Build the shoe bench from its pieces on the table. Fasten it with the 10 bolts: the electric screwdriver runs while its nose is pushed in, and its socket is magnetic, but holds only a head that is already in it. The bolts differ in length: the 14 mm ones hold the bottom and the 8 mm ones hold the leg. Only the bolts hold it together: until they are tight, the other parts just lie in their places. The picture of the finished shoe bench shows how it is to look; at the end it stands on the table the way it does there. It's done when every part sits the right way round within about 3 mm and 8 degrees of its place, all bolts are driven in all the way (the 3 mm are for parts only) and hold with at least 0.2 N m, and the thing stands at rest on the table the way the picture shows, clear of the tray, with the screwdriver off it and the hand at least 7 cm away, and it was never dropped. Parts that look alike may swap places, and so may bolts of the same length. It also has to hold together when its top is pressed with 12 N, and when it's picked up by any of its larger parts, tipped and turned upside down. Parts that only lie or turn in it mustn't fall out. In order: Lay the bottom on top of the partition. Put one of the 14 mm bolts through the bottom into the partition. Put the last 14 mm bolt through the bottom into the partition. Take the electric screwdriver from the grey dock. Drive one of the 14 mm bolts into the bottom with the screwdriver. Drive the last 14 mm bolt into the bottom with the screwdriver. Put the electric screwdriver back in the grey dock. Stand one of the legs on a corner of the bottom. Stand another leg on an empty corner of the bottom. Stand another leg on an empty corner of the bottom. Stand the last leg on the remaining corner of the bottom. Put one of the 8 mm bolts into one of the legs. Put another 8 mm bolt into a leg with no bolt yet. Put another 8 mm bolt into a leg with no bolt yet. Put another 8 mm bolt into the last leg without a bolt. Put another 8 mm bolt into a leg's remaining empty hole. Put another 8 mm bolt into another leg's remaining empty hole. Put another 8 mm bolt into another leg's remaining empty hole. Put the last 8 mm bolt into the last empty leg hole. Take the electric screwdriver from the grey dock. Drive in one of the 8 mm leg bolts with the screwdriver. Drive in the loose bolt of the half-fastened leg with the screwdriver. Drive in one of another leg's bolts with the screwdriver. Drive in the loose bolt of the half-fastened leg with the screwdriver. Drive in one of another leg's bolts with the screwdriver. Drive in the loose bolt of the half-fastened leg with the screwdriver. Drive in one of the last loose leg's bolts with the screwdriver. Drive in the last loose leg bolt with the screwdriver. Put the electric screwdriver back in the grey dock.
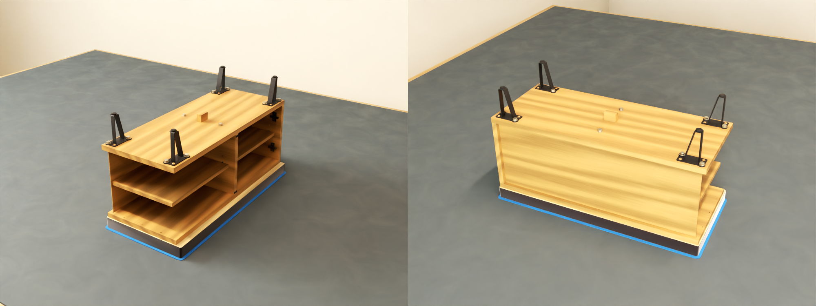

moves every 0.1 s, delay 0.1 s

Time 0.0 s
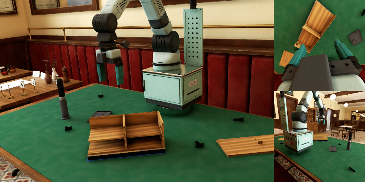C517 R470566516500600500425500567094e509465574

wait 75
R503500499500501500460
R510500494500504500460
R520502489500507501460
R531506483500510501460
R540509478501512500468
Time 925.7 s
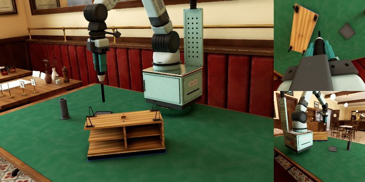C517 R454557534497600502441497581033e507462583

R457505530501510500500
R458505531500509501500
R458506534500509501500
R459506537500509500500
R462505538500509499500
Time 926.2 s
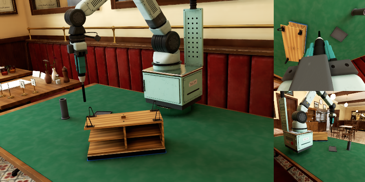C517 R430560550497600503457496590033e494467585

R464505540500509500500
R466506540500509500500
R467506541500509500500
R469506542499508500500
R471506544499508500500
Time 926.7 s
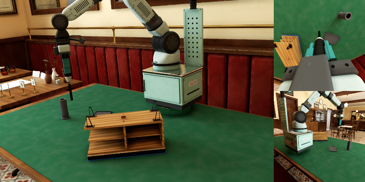C517 R410564570499600503472497596033e482473590

R473505545500508500500
R475504546500508500500
R477504545499508500500
R478506545499508500500
R481506542499507500500
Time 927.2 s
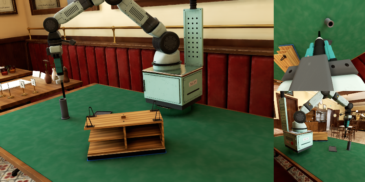C517 R395567594500600501487499599033e471480599

R485505533499505500500
R489503524500504500500
R495501512
R499500504
hold
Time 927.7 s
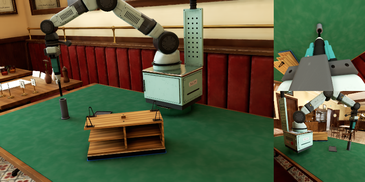C517 R389569606500600500494500600033e466484604

hold
hold
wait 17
R500503500
R501513500
R502524500
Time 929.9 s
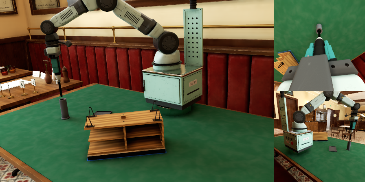C517 R389572606500600501494499600033e466485604

R501533501
R501539501
R501539500
R501537499
R500529499
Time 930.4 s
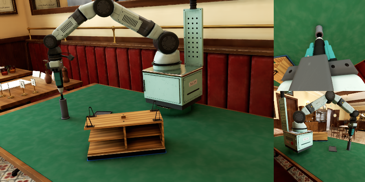C517 R389591606500600501494500600033e460492603

R500521499
R500509499
hold
hold
hold
hold
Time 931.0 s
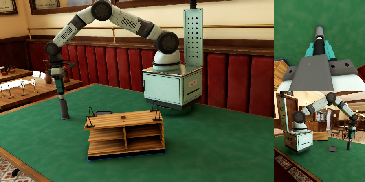C517 R390597606500600501494500600033e459495603

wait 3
R500500501
R500503501
R500505501
R500505501
R499504501
R499503500
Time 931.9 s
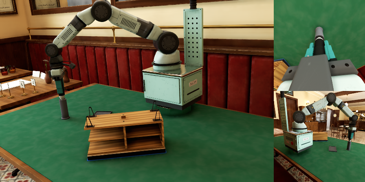C517 R390600607500600501494499600033e458496603

R499503500
R499504500
R499503500
hold
R500499500
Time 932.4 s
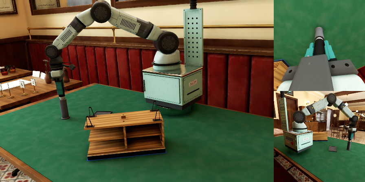C517 R390601607501600500494500600033e457497603

hold
hold
hold
R499499500
hold
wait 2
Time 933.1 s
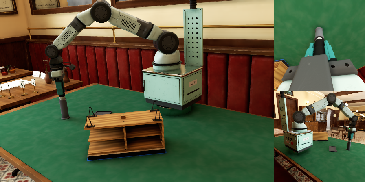C517 R390601607501600501494500600033e457497603

hold
R499500500500500501523
hold
hold
hold
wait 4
